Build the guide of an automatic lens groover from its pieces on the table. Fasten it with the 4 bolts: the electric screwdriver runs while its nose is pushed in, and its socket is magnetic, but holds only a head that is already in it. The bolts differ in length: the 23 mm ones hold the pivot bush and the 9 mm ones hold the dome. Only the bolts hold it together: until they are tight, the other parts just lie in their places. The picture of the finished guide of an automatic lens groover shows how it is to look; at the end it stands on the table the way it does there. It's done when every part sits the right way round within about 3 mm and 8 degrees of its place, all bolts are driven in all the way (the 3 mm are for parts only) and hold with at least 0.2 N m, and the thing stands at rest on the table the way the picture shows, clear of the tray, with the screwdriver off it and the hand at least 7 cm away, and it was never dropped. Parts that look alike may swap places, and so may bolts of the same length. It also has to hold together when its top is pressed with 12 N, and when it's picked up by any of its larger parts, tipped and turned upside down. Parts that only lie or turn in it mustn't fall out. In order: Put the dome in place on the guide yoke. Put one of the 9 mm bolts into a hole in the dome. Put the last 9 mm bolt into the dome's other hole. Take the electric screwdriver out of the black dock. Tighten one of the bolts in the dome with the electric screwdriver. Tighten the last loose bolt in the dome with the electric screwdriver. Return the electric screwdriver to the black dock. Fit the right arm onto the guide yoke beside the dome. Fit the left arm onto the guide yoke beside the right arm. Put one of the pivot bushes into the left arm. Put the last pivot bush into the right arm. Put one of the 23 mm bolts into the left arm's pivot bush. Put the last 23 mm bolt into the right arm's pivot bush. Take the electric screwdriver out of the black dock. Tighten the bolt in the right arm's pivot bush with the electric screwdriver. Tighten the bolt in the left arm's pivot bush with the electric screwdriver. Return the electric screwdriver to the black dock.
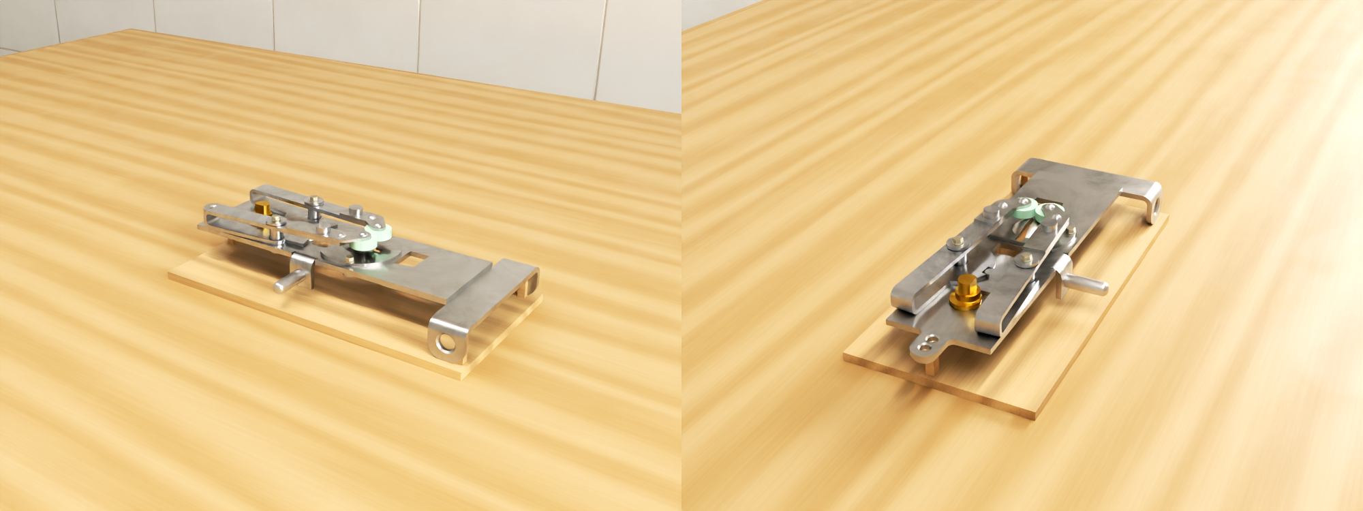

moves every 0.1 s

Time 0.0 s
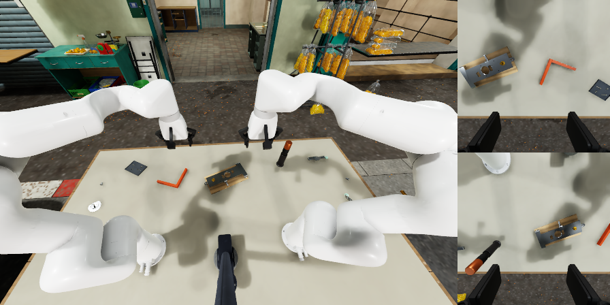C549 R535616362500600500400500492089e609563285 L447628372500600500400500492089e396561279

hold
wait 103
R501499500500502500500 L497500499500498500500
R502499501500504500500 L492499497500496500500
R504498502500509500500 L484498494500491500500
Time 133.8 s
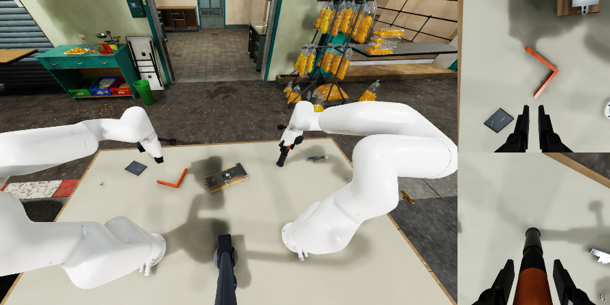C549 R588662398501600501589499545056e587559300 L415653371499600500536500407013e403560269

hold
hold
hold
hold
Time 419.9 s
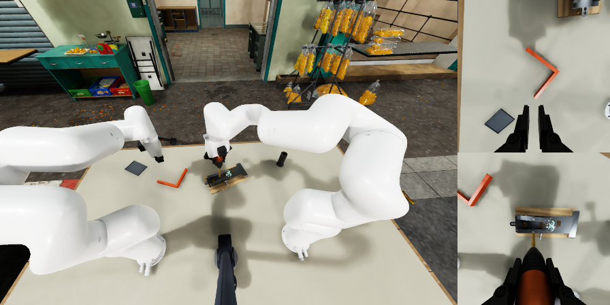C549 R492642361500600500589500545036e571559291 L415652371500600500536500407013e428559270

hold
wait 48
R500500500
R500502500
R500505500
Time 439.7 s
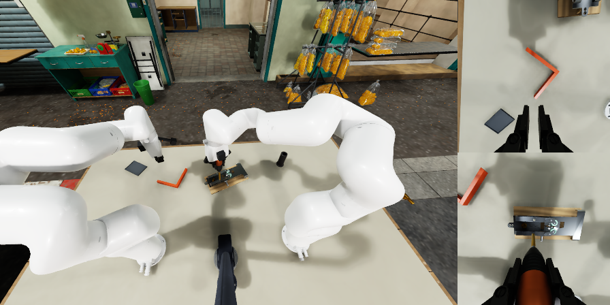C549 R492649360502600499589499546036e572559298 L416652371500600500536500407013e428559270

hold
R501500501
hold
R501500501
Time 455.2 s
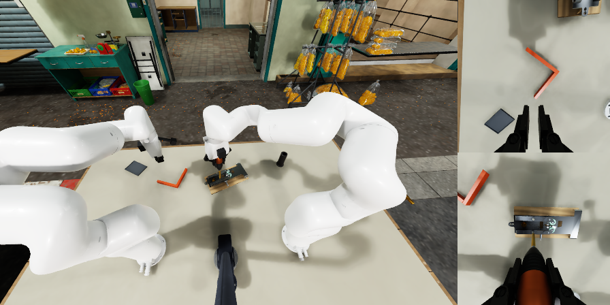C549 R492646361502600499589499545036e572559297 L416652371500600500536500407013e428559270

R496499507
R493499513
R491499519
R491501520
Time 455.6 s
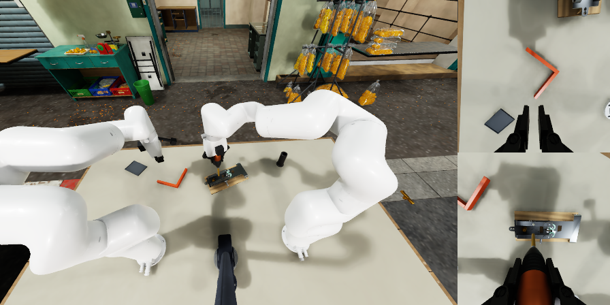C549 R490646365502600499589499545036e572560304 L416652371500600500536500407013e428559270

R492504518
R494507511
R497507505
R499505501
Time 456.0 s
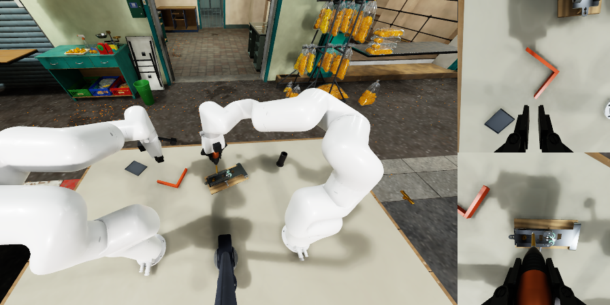C549 R487648371502600499589499545036e570562311 L416652371500600500536500407013e428559270

R500503500
hold
R500502500
hold
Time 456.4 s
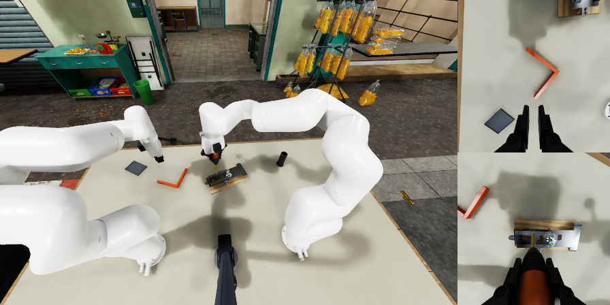C549 R487649371502600499589499545036e570562311 L415652371500600500536500407013e428559270

hold
hold
hold
hold
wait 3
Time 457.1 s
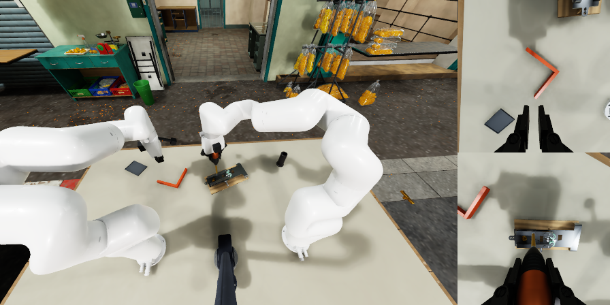C549 R487649371501600499589499546036e570562311 L416652371500600500536500407013e428559270

R501501499
R501499500
R501498500
R500499500
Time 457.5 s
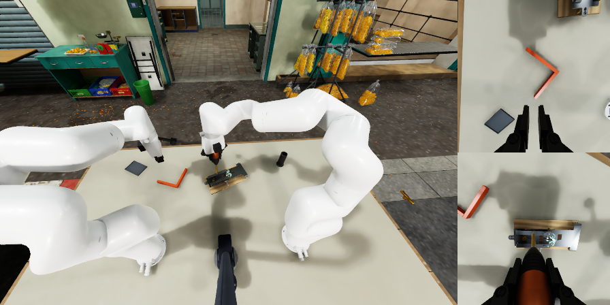C549 R487649371502600499589499546036e570562311 L416652371500600500536500407013e428559270

R500500500
hold
R500501500
hold
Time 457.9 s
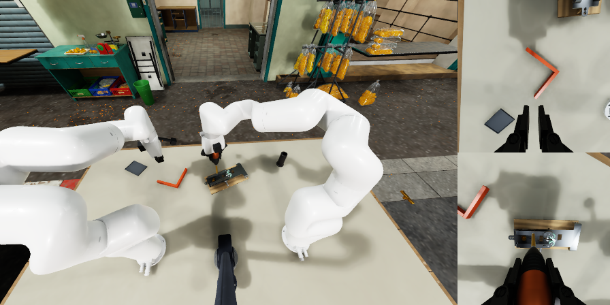C549 R487649371502600499589499545036e570562311 L416652371500600500536500407013e428559270

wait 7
R500502500
R501503500
hold
R501503500
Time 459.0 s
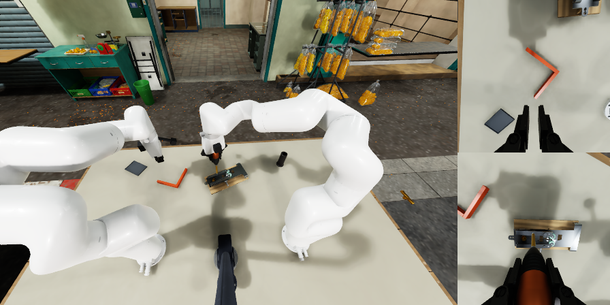C549 R487649371502600499589499546036e570562311 L416652371500600500536500407013e428559270

R501503499
R501504499
hold
hold
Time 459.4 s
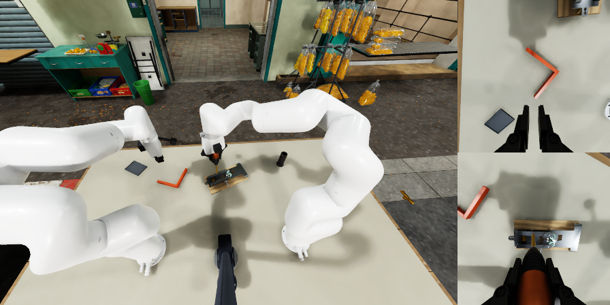C549 R487649371501600499589499546036e570562311 L416652371500600500536500407013e428559270

hold
R501504499
hold
R501503500
hold
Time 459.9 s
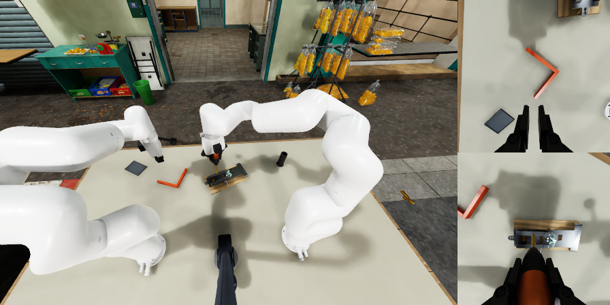C549 R487650371501600499589499546036e570562311 L416652371500600500536500407013e428559270

hold
hold
hold
Re497500498
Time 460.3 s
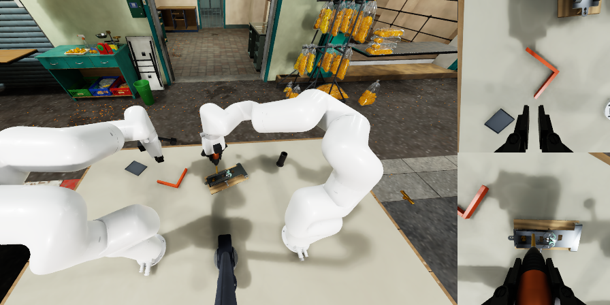C549 R487650371501600499589499546036e570562311 L416652371500600500536500407013e428559270

hold
hold
hold
R501503499
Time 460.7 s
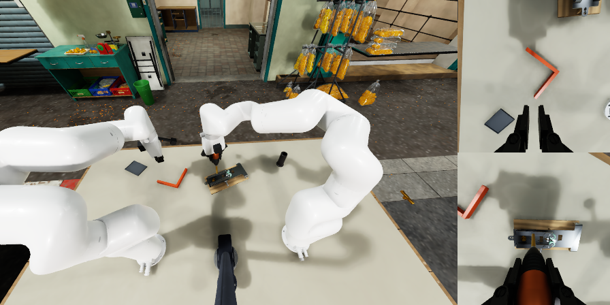C549 R487650371501600499589499546036e570562310 L416652371500600500536500407013e428559270

hold
R501504499
hold
R501504499
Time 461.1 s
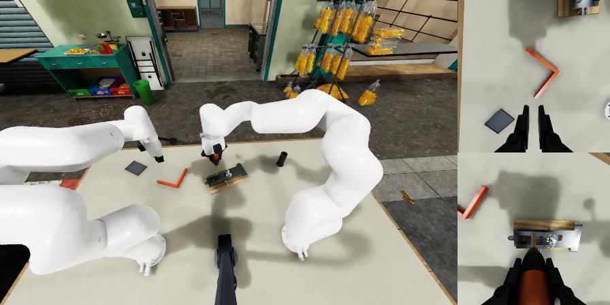C549 R487650371501600499589499546036e570561310 L416652371500600500536500407013e428559270

hold
R501504499
hold
R501504499
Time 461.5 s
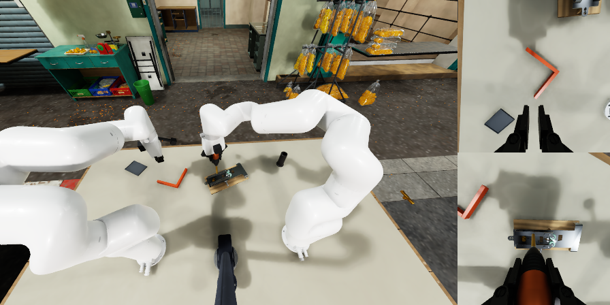C549 R487650371501600499589499546036e570561310 L416652371500600500536500407013e428559270

hold
R501504499
hold
R501504499
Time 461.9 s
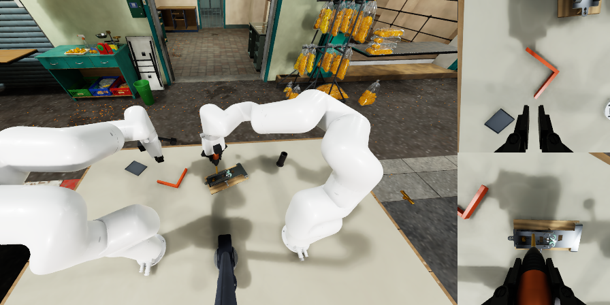C549 R487650371502600499589499546036e570561310 L416652371500600500536500407013e428559270

hold
R501505499
hold
hold
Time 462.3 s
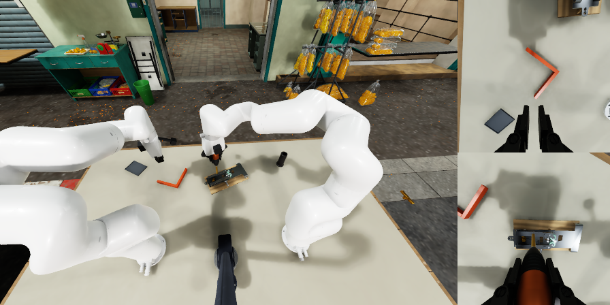C549 R487651371502600499589499546036e570562310 L416652371500600500536500407013e428559270

hold
hold
hold
hold
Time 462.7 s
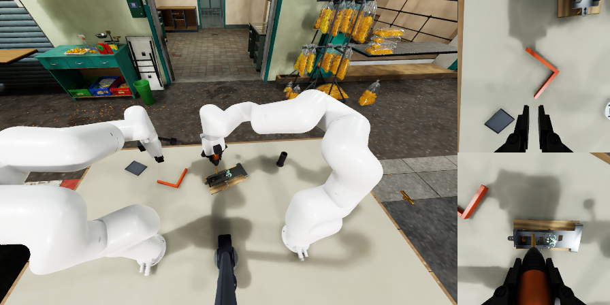C549 R487651371501600499589499546036e570562310 L416652371500600500536500407013e428559270

hold
Re496500497
hold
hold
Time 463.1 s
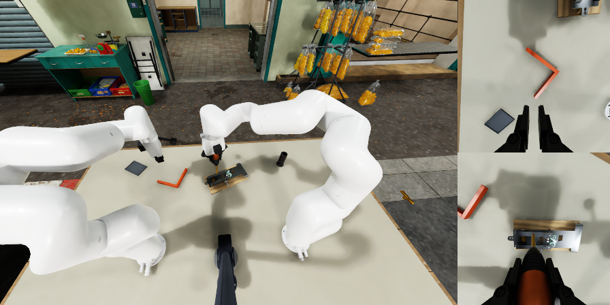C549 R487651371501600499589499546036e569561309 L416652371500600500536500407013e428559270

hold
hold
R502504499
hold
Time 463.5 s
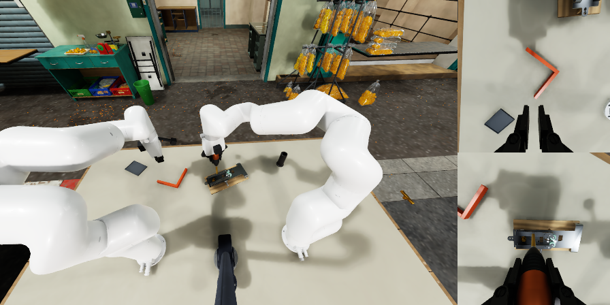C549 R487651371501600499589499546036e569561309 L416652371500600500536500407013e428559270

hold
R501504499
hold
R501505499
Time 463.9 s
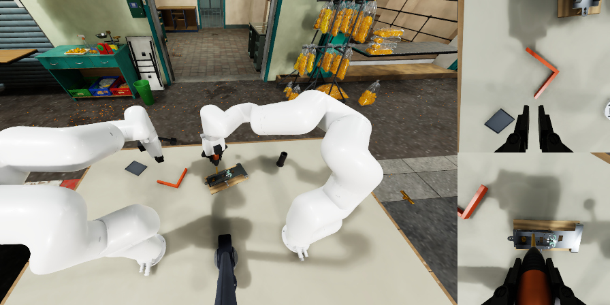C549 R487651371501600500589499546036e569561309 L416652371500600500536500407013e428559270

hold
hold
hold
hold
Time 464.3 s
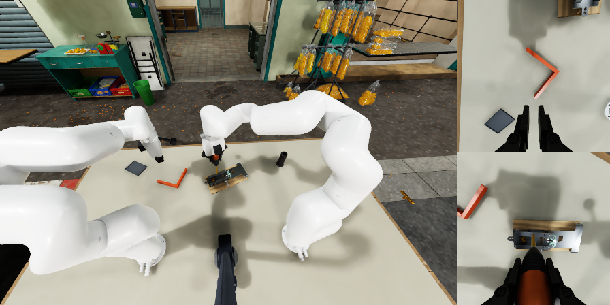C549 R487651371501600500589499546036e569561309 L416652371500600500536500407013e428559270

hold
R501505499
hold
hold
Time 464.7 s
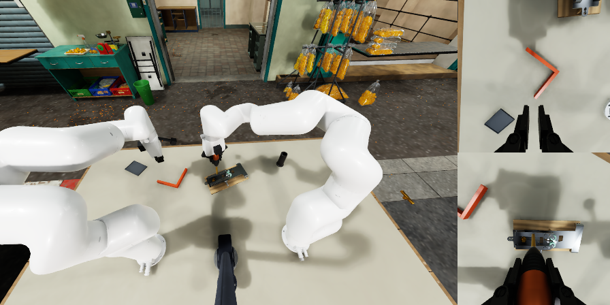C549 R487652371501600499589499546036e569561309 L416652371500600500536500407013e428559270

hold
hold
hold
hold
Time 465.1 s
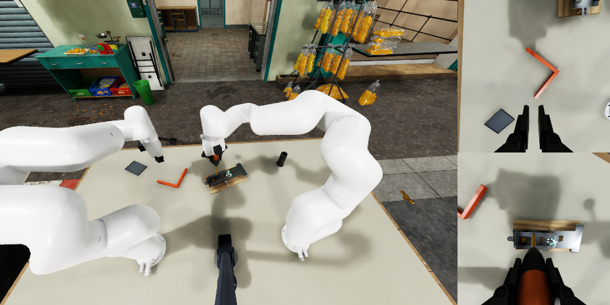C549 R487652371501600500589499546036e569561309 L416652371500600500536500407013e428559270

R502505499
hold
hold
hold
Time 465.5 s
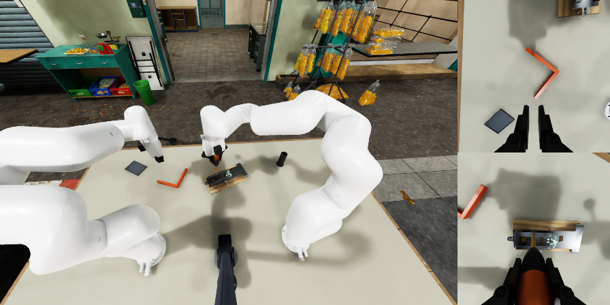C549 R487652371501600499589499546036e569561309 L416652371500600500536500407013e428559270

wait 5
R501505499
hold
hold
hold
Re497500498
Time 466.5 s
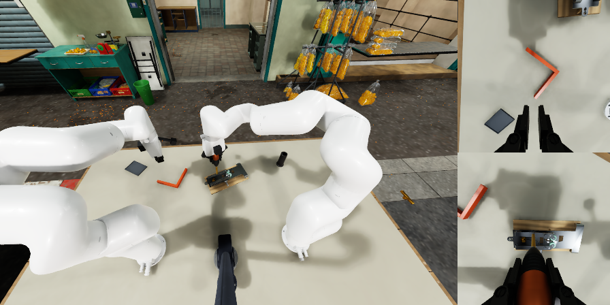C549 R487652371501600499589499546036e569561309 L416652371500600500536500407013e428559270

hold
hold
hold
R501504499
R500502500
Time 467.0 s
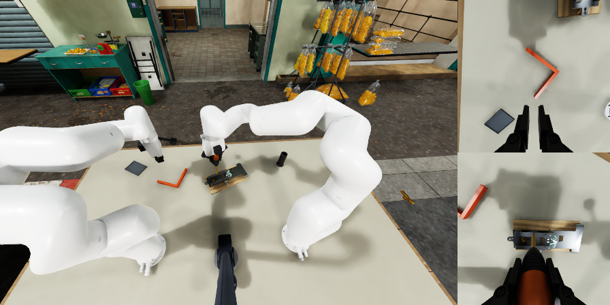C549 R487652371501600499589499546036e568561309 L416652371500600500536500407013e428559270

R500494500
R500486500
R501483499
R499483500
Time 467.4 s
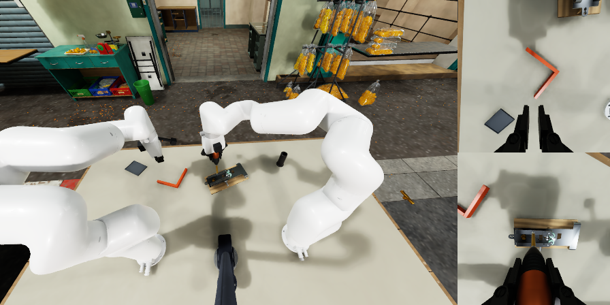C549 R487648370502600499589499545036e569561308 L416652371500600500536500407013e428559270

R499490500
hold
hold
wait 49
R500498500
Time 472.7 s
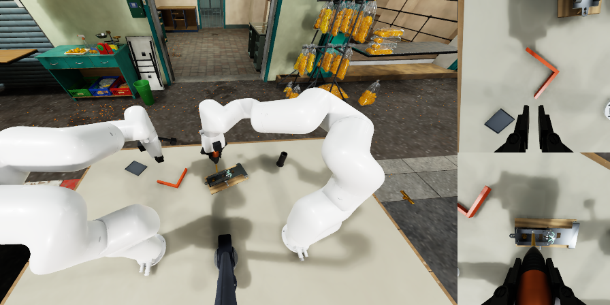C549 R487646370502600499589499545036e569561307 L416652371500600500536500407013e428559270

R501496501
R504491502
R509486503
R517482505
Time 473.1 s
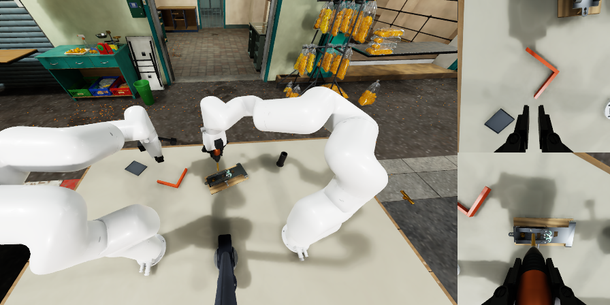C549 R490642371502600499589499546036e570560306 L416652371500600500536500407013e428559270

R525479507
R535478510
R543478511
R550480513
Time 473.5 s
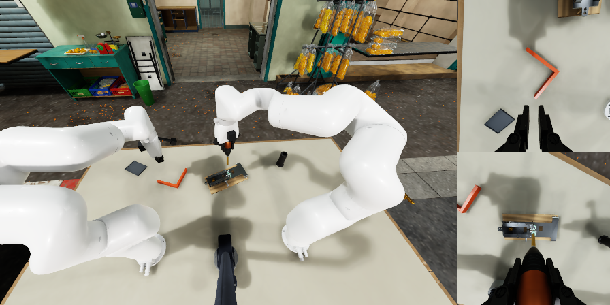C549 R505633375501600499589499545036e574559298 L415652371500600500536500407013e428559270

R551484514
R553488515
R551489515
R554491515
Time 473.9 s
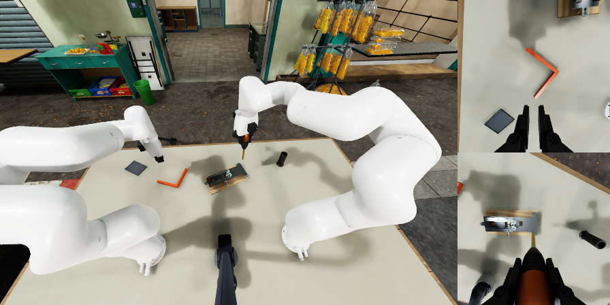C549 R524629381501600499589499546036e578558290 L416652371500600500536500407013e428559270

R555493515
R556496514
R554497514
R556498514
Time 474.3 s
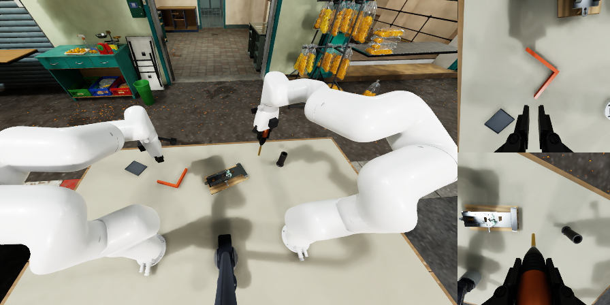C549 R549627387502600499589499546036e580558287 L416652371500600500536500407013e428559270

R556497515
R554499515
R553503515
R549507515
